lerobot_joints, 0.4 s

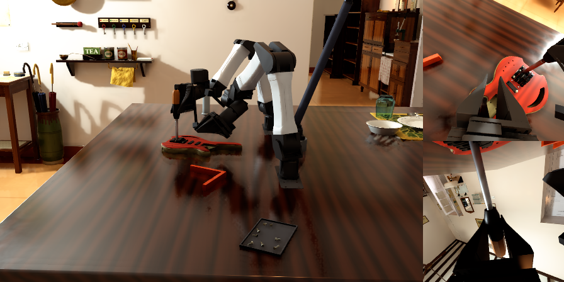R joints 25 15 128 -50 53 -1, 461 4 905, 46 89 -4, -89 46 2, 29. L joints 60 14 119 36 140 -106, 369 77 857, 73 27 -62, 34 -94 -1, 24. Camera 263 1599 1262, 4 -96 -28, -100 -4 1
{"right_j1.pos": 25.4, "right_j2.pos": 15.2, "right_j3.pos": 127.8, "right_j4.pos": -49.9, "right_j5.pos": 52.9, "right_j6.pos": -0.7, "right_grip.pos": 39, "left_j1.pos": 60.3, "left_j2.pos": 13.7, "left_j3.pos": 118.5, "left_j4.pos": 35.8, "left_j5.pos": 140.3, "left_j6.pos": -105.9, "left_grip.pos": 32}

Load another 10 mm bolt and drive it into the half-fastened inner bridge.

{"right_j1.pos": 25.5, "right_j2.pos": 14.7, "right_j3.pos": 127.1, "right_j4.pos": -48.1, "right_j5.pos": 53.1, "right_j6.pos": -0.9, "right_grip.pos": 26, "left_j1.pos": 60.3, "left_j2.pos": 13.7, "left_j3.pos": 118.5, "left_j4.pos": 35.8, "left_j5.pos": 140.3, "left_j6.pos": -105.9, "left_grip.pos": 32}
